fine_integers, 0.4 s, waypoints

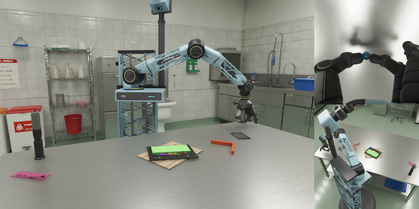R 64 839 34, -3 4 -100, -52 85 5, 13, tips 0 -20 158, 30 95 177, 0 16 160, -30 94 176. Base. Camera 1651 324 444, -98 -9 -17, -9 100 0
6428,83853,3404,8392,-30128,-743,1256,0,-1957,15803,3034,9476,17659,0,1629,16013,-3034,9449,17584,0,0,0

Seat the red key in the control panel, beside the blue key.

20493,75373,5356,7866,-30081,-833,0,0,-1551,15592,3034,9512,17636,0,1089,15783,-3034,9535,17566,-2,0,0
